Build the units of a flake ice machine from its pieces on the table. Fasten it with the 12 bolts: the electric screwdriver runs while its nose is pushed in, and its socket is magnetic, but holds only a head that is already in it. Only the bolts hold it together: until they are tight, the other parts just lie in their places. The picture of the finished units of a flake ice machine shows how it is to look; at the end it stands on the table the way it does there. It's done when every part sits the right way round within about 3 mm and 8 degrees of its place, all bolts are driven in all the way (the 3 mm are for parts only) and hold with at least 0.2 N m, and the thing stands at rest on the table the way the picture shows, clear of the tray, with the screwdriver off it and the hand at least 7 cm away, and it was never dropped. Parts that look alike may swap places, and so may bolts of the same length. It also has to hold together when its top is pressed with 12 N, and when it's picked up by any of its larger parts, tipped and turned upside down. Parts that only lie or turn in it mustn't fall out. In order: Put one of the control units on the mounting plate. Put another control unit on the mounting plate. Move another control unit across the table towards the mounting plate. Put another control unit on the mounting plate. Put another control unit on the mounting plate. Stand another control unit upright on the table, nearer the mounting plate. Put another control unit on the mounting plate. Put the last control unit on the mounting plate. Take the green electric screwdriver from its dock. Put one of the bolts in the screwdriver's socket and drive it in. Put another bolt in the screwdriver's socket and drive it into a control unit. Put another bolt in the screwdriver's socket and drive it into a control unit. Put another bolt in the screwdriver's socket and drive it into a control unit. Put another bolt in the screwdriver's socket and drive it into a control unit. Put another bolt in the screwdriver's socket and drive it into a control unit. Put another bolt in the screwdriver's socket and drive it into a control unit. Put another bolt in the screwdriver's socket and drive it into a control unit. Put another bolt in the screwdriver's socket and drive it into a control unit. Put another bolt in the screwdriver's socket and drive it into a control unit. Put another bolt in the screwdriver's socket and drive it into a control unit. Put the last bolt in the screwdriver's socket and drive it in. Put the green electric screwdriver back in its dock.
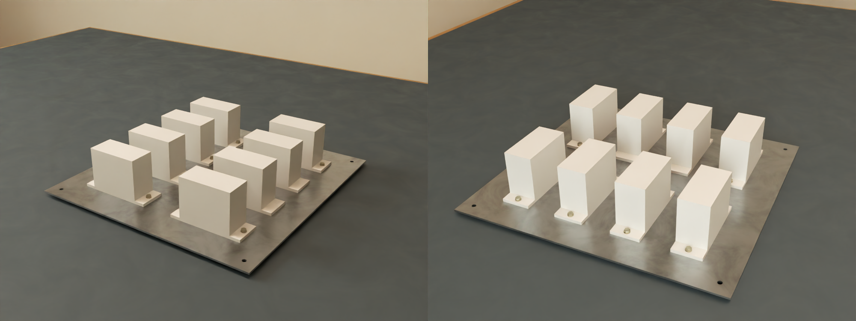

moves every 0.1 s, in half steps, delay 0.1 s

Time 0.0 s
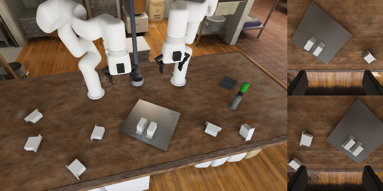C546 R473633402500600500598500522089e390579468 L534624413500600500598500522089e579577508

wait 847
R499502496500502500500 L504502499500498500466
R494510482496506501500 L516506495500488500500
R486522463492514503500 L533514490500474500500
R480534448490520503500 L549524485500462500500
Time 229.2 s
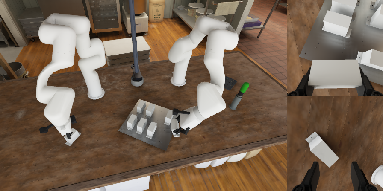C546 R397690371480593530455464582055e417580444 L543693376439578510516499599066e588590463

R497496500486462473500 L434492490511536540500
R499494498483458475500 L443508491513534536500
R499494498480456478500 L459536496511524524500
R499494498479460483500 L482554499505510514500
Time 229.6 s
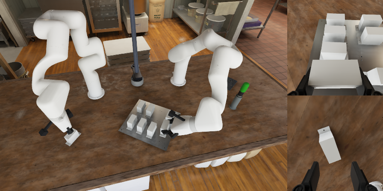C546 R397689371492598515427484567055e409577453 L530693375426558533540499591066e595605448

R496498501480466488500 L493550501502504506500
R498504501485472491500 L499534498
R498516501491482495500 L497514500500500500500
R499520498493490498500
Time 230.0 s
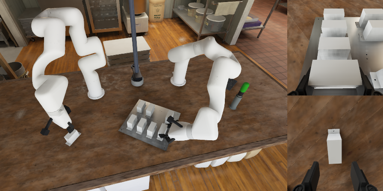C546 R397689371499600502412498548055e403577462 L528702375425555537544499590066e596614442

hold
hold
hold
R500500500
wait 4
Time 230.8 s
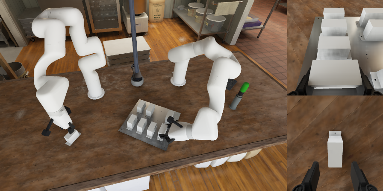C546 R396691371499600500411500546055e403577462 L529703375425555537543499590066e596615442

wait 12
R500508500 L500504500
R500522500 L500510497
R500540503 L499516498
R501550502 L499516498
R501554502 L498514501
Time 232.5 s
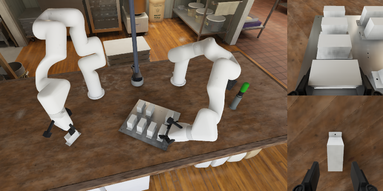C546 R396696371499600500411499546055e405577458 L529705374425555537543499590066e596616441

R500548500 L500510500
R500542500 L499510498
R500530500 L499510498
R497518500 L500508500
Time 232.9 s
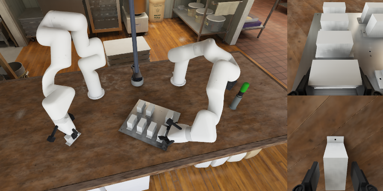C546 R396706371500600500411499546055e412578449 L528707374425555537543499590066e596617440

hold
R500502500
hold
R500500500500500500460
R500500500500500500460
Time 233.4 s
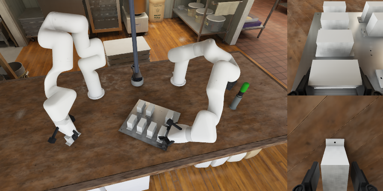C546 R396709371500600500411500546055e413579447 L528708374425555536543500590066e596618440

R500500500500500500460
hold
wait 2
R500500500500500500460
R500500500500500500462
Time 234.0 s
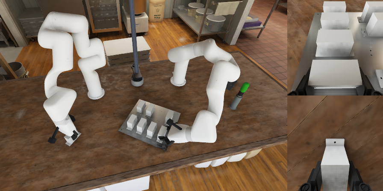C546 R396709371499600500411500546038e413579447 L528708374425555536543500590066e596618440

hold
hold
hold
hold
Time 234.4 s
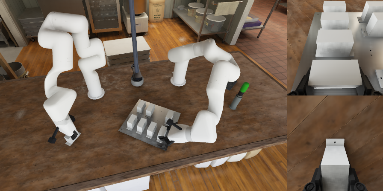C546 R396709371500600500411500546033e413579447 L528708374425555536543500590066e596618440

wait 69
L498504501500500500516
hold
hold
hold
hold
hold
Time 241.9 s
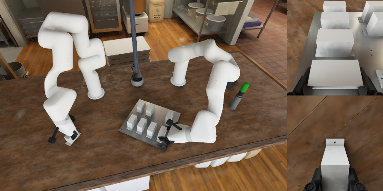C546 R396709371500600500411500546033e413579447 L528708374425555536543499590076e596618440

hold
L500500500
R500490500 L500490500
R502470499 L500472497
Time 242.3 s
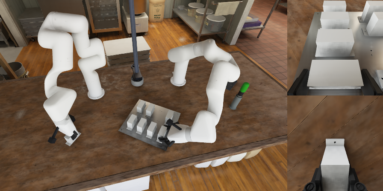C546 R396709371499600500411499546033e413579447 L528708374425555536543499590082e596618440

R511448501 L502446496500500500473
R529432508 L507422502
R548430516500500503500 L521410511502496503500
R566442523499500506500 L546422523506490505500
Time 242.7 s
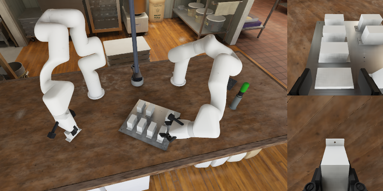C546 R400697372499600499411500546033e406577457 L529694374424555536543500590074e596612444

R581454526501498507500 L571440533509486508500
R591464526e479504532 L582446537509484511500
R598474528501498504500 L586456542510482510500
R596484529499498506500 L587458541509482511500
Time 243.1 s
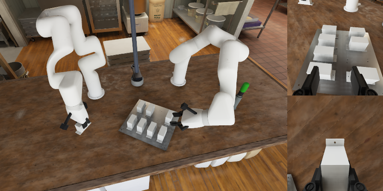C546 R418688378495600499411496546033e399577469 L544681382418548530532496595055e601601455

R596492529498498504500 L583458539507482512500
R599494530498498501500 L587456541507482512500
R600494531498498501500 L589454543507482512500
R599494530498498501500 L587456544507484512500
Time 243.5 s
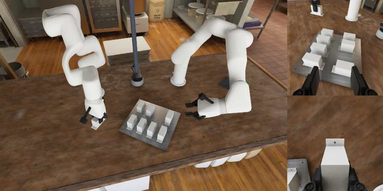C546 R439686384492600497411494544033e400577470 L563672391410540520519494598055e605594468

R598496528498498501500 L589458540504484512500
R599498527 L591458539503484513500
R598500528 L589458537503484513500
R599500530499498498500 L591454539503482513500
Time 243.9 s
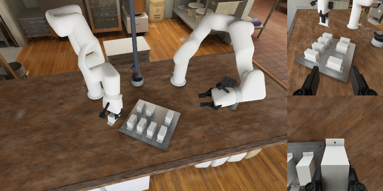C546 R461685390491600496410493544033e405576467 L582662400405531509506492599055e606590478

R594502530499498498500 L585456538501484512500
R594502530500498497500 L583458539500484510500
R599502532500498497500 L585458538500484510500
R598504528499500496500 L587456537499484511500
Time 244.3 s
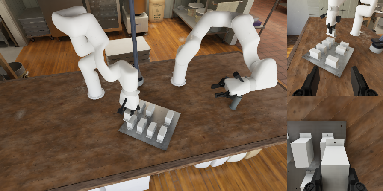C546 R482686397492600496410494542033e414576462 L601653408403524495493492599055e608588485

R599506530501500494500 L586460539499486511500
R596508526 L590466541499484511500
R599508530504498495500 L593472542496484511500
R596506529504500495500 L592480540496484511500
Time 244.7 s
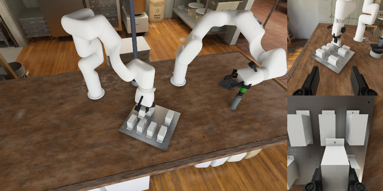C546 R503688404494600497409496542033e425578457 L620644417403517483481493598055e612589490

R592508527504500495500 L592486540496484511500
R586520529505500494500e557522489 L597492544495484509500
R564534521 L596496542493486508500
R543546513502500496500 L597498541493484508500
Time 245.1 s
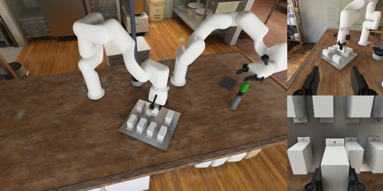C546 R523691410498600500409498542033e437582453 L640641426405510471470495595055e620595495

R521552507500500497500 L596504542495484509500
R506544501 L592510540493486508500
R500528500 L586530539494488505500
R499512498 L577556537494488505500
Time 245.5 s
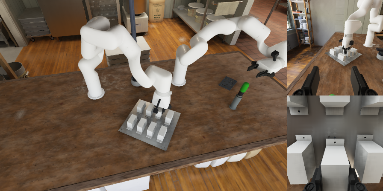C546 R527701412499600500409499542033e445586451 L661642435408504460460498592055e631605500

L555578526496492505500
L531594514497496502500
L516600505498498501500
L510600503
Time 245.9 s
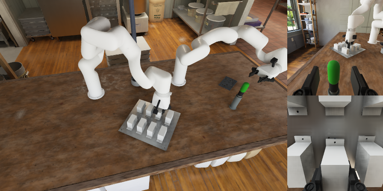C546 R527702411499600500409499542033e445587450 L672660441411501455455500589055e640621502

L507588499498498501500
L504576499
L496558495
L485536491
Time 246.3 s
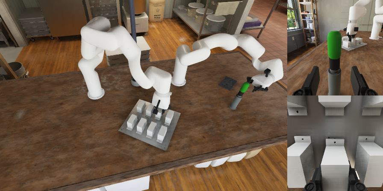C546 R527702411499600500409499542033e445587450 L673678441411499454454500589055e644633501

L483520491
hold
hold
hold
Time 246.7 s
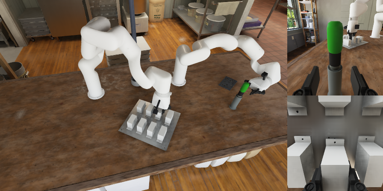C546 R527702411499600500409499542033e445587450 L670682440411500454454500589055e644633500

hold
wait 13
R500502500
R500508500
R498514501
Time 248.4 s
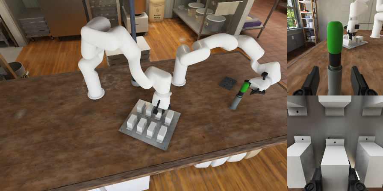C546 R527702411499600500409499542033e445587450 L670682440411500454454500589055e644633500

R498514501
R500512500
R500510500
R500508500
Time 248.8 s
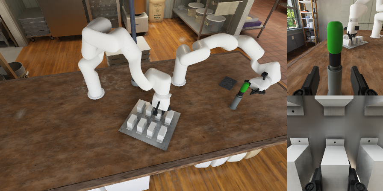C546 R527705412499600500409499542033e447587450 L670682440411500454454500589055e644633500

R502506499
R502506499
R500506500
R500504500
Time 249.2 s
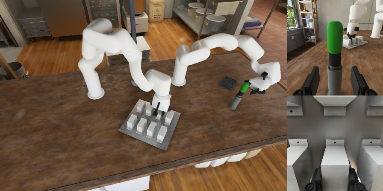C546 R527707411499600500409499542033e447588449 L670682440411500454454500589055e644633500

hold
hold
hold
hold
hold
hold
hold
hold
hold
hold
hold
hold
hold
hold
hold
hold
hold
hold
hold
hold
R498504501
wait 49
L499500498
L489502493
L479502489
L468502482
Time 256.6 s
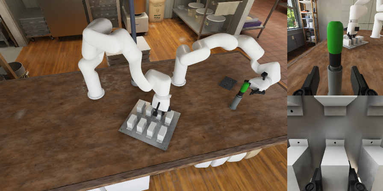C546 R527707411499600500409499542033e447588449 L669682439411500454454500589055e644632500

L461502479
L457500477
L461500479
L467498483
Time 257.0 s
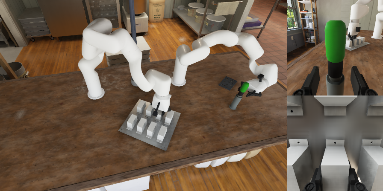C546 R527707411499600500409499542033e447588449 L661683435411499454454500589055e641625499

L470500488
L478500492
L484500492
hold
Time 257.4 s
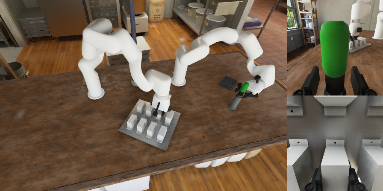C546 R527707411499600500409499542033e447588449 L655683432411499454454500589055e639620499

L499500498
hold
L500500500500500500460
L500500500500500500460
L500500500500500500460
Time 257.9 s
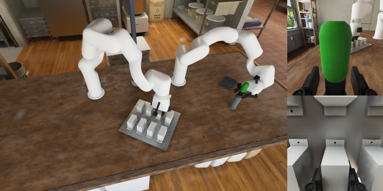C546 R527707411499600500409499542033e447588449 L654682431411500454454500589055e639619498

L500500500500500500460
L500500500500500500460
L500500500500500500464
hold
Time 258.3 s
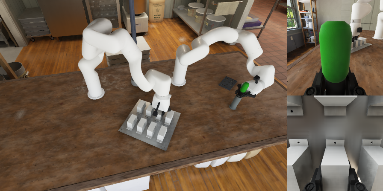C546 R527707411499600500409499542033e447588449 L654682431411500454454500589029e639619498

hold
hold
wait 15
R498504501500500500516
hold
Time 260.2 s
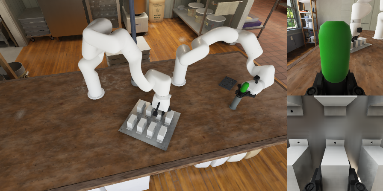C546 R527707411499600500409499542033e447588449 L654682431411500454454500589029e639619498

hold
hold
hold
hold
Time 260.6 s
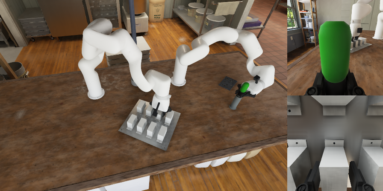C546 R527707412499600500409499542049e448588449 L654682431411500454454500589029e639619498

R500494500 L500496500
R500478500 L500476500
R500456500 L502448499
R502432499 L503422498
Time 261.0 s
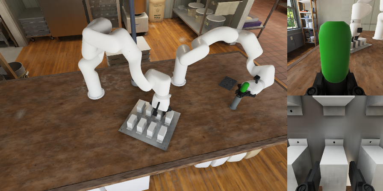C546 R526705412499600500409499542049e447587450 L654681431411499454454499589029e638618499

R500418497501502502503 L502408499
R501408489501508502500 L499396498
R503404478501512502500 L494394495
R505406468500518500500 L480406478498502501500
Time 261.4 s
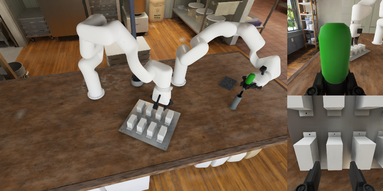C546 R527689411500600500411499545052e440583453 L654661431411500454454500589029e633608500

R506406465500522500500 L467422457497504502500
R507404464501524502500 L447454435497508502500
R506408465501524502500 L436488423497508502500
R505408464501522502500 L429504421497508502500
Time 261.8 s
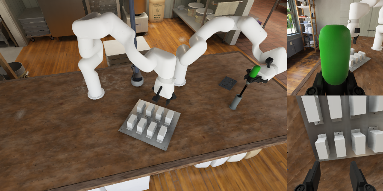C546 R528668404500600500418500558052e436582453 L647646422410499457457501590029e626600498

R503410462501522502500 L428504427497506500500
R505408461500524500500 L423504430498506501500
R506408462500522500500 L420504436497506502500
R507410467500522500500 L414504438497506502500
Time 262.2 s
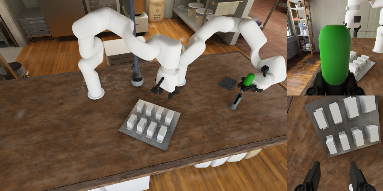C546 R529648396500600500430500571052e438583451 L631647406407497462462502593029e623598491

R505422471501520502500 L413508443500504500500
R505434474501516502500 L410508449500504500500
R502444473500514503500 L409508451500504500500
R502470480498512501500 L404510455500506500500
